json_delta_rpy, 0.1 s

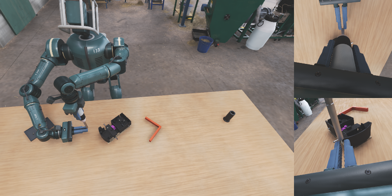R 554 -23 84, -15 97 -21, 99 16 0, 7. L 551 -14 237, 0 0 -100, -99 15 0, 37. Base. Camera 1007 230 863, -64 15 -75, 16 99 6

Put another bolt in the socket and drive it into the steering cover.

{"right": {"grip": 0.08}, "left": {"position": {"x": 0.5, "y": 0.8, "z": 6.1}, "rotation": {"roll": 0.0, "pitch": 0.0, "yaw": -0.5}, "grip": 0.00}}
